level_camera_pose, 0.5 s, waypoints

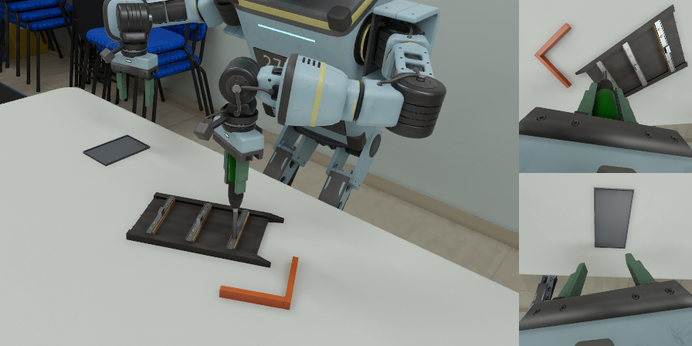R -280 560 1319, 0 100 0, -92 0 39, 70. L -5 545 902, 1 100 -1, -53 2 85, 31. Base. Camera 1461, 4 50 87, 100 -8 0
R430640580500600500408500539070 L499636475501600499447502585031 B500500500

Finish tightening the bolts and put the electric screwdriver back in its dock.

L499636476500600500447500585000
